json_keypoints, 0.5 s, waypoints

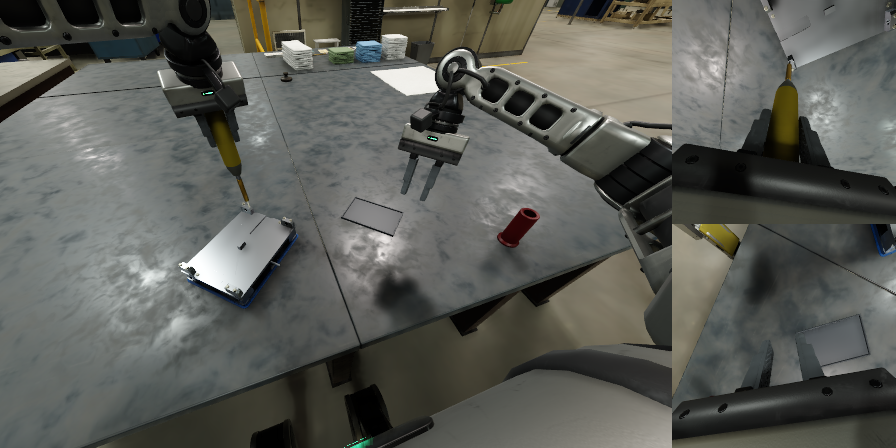R 426 -298 153, -23 27 -94, 76 65 0, 30. L 598 48 244, 31 5 -95, -18 98 0, 34. Base. Head -18 47. Camera 116 -25 460, 65 -21 -73, -31 -95 0
{"right": {"points": [453.2, -329.8, 265.8, 407.0, -313.8, 153.4, 444.8, -281.6, 153.5]}, "left": {"points": [560.8, 41.8, 357.5, 593.2, 74.3, 243.4, 602.8, 21.6, 243.7]}, "base": [0.0, 0.0, 0.000], "head": [-0.317, 0.818]}

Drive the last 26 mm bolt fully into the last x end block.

{"right": {"points": [453.0, -329.8, 266.0, 406.8, -313.9, 153.6, 444.6, -281.6, 153.6]}, "left": {"points": [561.0, 41.2, 345.3, 596.5, 57.2, 231.4, 600.1, 37.5, 231.5]}, "head": [-0.316, 0.818]}
